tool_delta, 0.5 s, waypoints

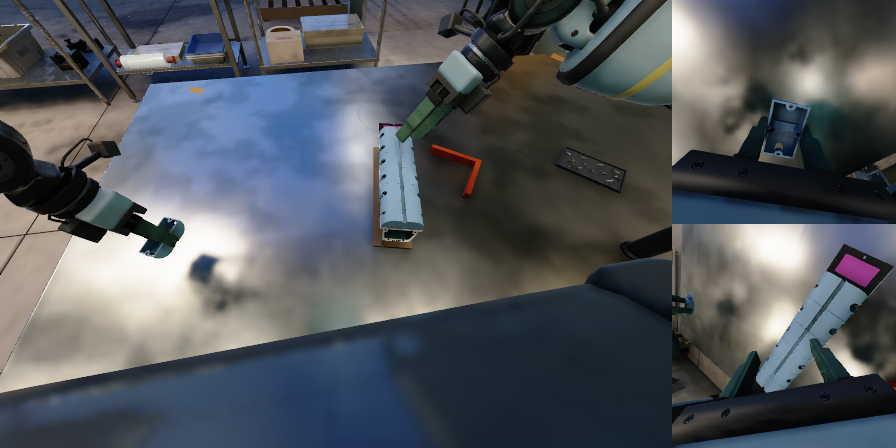R 143 265 357, -50 86 -6, 65 42 63, 69. L -323 363 193, 25 97 4, 92 -22 -33, 43. Base. Camera 1199, 0 85 52, 100 0 0

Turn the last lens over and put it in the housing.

R525477511534541425528 L589587492456524501490 B500500500
